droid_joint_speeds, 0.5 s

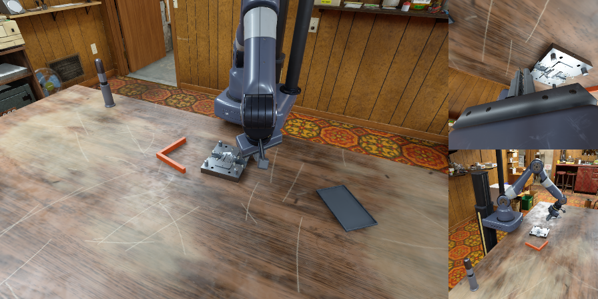R joints -22 49 84 7 74 -25, 402 167 856, -46 -6 -88, 61 -74 -27, 6. Torso joints 490. Base. Camera 984 309 1318, -73 -32 -60, -41 91 2

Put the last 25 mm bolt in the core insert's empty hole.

[0.15, -0.08, 0.15, -0.09, -0.16, 0.60, 1.00, 0.000, 0.000, 0.000, 0.000]
